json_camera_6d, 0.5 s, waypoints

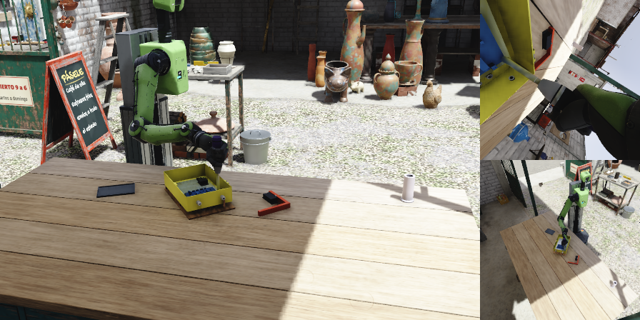R -83 6 1737, 1 48 -88, 100 8 5, 0, tips 36 62 104, 20 35 71, 5 34 71, -9 30 66. Base. Camera 1590, -3 -93 -37
{"arm": {"position": [-0.083, 0.006, 1.737], "rotation": [-0.095, 0.876, 0.472, 0.995, 0.081, 0.051], "gripper": 0.000, "thumb": [0.036, 0.062, 0.104], "index": [0.020, 0.035, 0.071], "middle": [0.005, 0.034, 0.071], "ring": [-0.009, 0.030, 0.066]}, "base": [0.000, 0.000, 0.000]}

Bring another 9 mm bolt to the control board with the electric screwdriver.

{"arm": {"position": [-0.084, 0.013, 1.734], "rotation": [-0.097, 0.876, 0.472, 0.995, 0.085, 0.047], "gripper": 0.000, "thumb": [0.034, 0.066, 0.102], "index": [0.022, 0.045, 0.056], "middle": [0.006, 0.043, 0.059], "ring": [-0.010, 0.041, 0.054]}, "base": [0.000, 0.000, 0.001]}
